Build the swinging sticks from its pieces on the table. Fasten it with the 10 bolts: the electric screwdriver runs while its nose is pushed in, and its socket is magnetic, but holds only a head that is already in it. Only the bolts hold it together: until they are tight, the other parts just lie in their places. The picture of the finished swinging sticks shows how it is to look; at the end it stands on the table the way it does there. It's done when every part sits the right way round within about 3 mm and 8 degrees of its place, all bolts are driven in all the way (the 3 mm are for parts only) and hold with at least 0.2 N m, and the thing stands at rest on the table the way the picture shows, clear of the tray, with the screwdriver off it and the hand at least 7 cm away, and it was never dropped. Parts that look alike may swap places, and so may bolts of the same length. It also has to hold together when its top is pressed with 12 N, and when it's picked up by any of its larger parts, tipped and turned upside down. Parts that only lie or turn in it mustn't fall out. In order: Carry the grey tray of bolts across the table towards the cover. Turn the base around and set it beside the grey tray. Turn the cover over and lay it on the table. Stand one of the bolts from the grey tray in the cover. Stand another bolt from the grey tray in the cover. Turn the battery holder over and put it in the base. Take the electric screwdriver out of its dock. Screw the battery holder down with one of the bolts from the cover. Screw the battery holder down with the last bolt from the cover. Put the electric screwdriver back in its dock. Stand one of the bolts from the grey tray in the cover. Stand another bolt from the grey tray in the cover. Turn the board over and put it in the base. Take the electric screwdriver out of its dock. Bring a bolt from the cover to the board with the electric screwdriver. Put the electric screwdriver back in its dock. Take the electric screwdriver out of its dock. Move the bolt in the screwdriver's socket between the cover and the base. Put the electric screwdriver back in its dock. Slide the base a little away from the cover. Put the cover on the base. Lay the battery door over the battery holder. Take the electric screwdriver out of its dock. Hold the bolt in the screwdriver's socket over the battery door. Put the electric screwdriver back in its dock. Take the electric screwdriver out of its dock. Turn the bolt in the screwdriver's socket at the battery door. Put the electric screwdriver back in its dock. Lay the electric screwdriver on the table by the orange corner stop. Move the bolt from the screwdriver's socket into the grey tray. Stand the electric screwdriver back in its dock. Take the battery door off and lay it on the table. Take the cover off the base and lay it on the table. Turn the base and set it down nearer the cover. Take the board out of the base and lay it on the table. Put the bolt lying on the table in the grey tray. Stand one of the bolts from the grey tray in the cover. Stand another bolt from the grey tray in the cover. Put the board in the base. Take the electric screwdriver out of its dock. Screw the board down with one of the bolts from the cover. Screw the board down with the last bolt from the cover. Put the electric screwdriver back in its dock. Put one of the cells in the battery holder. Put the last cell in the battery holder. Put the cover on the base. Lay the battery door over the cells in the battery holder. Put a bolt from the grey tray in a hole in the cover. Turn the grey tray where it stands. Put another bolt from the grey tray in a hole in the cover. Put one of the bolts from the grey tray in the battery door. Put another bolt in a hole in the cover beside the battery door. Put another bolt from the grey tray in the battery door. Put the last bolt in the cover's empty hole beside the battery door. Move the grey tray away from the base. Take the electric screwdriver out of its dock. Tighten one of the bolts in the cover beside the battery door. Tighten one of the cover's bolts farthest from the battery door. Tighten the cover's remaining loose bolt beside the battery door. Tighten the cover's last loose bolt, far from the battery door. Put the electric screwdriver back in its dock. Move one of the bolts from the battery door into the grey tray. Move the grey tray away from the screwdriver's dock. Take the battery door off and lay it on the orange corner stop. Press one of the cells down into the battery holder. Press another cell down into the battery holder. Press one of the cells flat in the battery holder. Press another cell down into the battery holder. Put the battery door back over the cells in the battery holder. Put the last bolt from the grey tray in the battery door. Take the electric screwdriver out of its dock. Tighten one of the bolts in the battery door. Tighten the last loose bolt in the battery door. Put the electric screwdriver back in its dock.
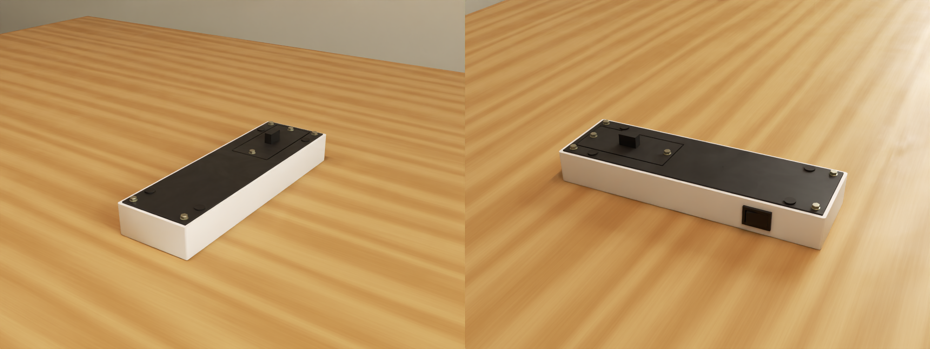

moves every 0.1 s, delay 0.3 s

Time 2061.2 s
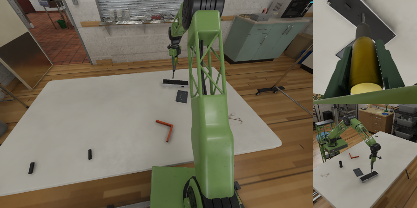C548 R540635489512599490564500577034e540521392 E502548

hold
hold
hold
hold
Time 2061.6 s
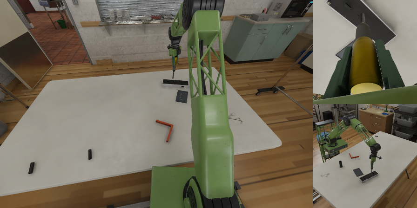C548 R540635489512599490564500577034e540521392 E502548

hold
hold
hold
hold
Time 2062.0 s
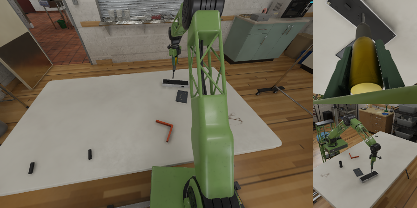C548 R540635489512599490564500577034e540521392 E502548

hold
hold
hold
hold
hold
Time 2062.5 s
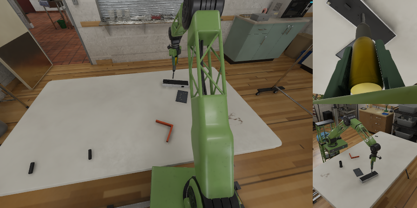C548 R540635489512599490564500577034e540521392 E502548

hold
hold
hold
hold
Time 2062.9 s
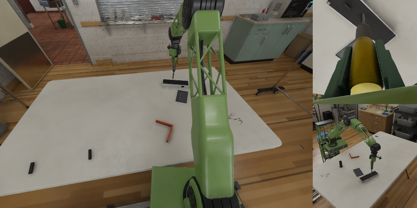C548 R540635489512599490564500577034e540521392 E502548

hold
hold
hold
hold
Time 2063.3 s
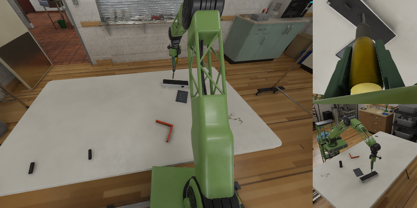C548 R540635489512599490564500577034e540521392 E502548

hold
hold
hold
hold
